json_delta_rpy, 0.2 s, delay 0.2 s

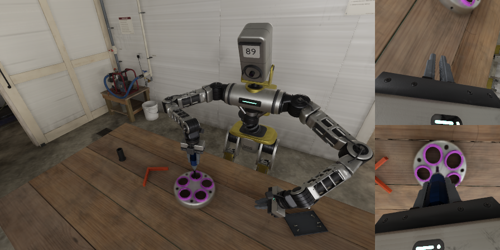R 446 -151 193, 0 0 -100, -25 97 0, 34. L 443 184 76, -2 -67 -74, -94 -23 23, 11. Base. Camera 1021 246 854, -68 -50 -54, -55 83 -7

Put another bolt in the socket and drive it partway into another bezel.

{"right": {"grip": 0.21}, "left": {"position": {"x": -8.5, "y": 43.6, "z": -0.7}, "rotation": {"roll": 11.1, "pitch": 1.5, "yaw": 5.5}, "grip": 0.14}}
